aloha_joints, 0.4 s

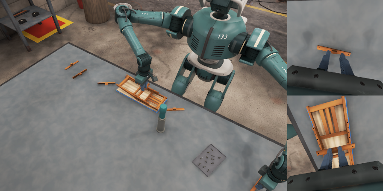R joints 109 54 -125 121 -90 68 -26, 380 -229 838, 0 0 -100, 100 0 0, 17. L joints 87 53 -106 52 -80 74 -107, 540 491 805, 0 -1 -100, 97 -25 0, 28. Torso joints 331. Base. Camera 1042 218 1704, -54 -36 -76, -56 83 0
[1.520, 0.920, -1.849, 0.915, -1.394, 1.299, -1.859, 0.26, 1.898, 0.938, -2.174, 2.109, -1.572, 1.185, -0.457, 0.15, 0.331, 0.000, 0.000, 0.000]

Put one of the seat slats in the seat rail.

[1.520, 0.919, -1.849, 0.914, -1.393, 1.299, -1.860, 0.26, 1.862, 0.923, -2.184, 2.098, -1.605, 1.157, -0.442, 0.11, 0.331, 0.000, 0.000, 0.000]
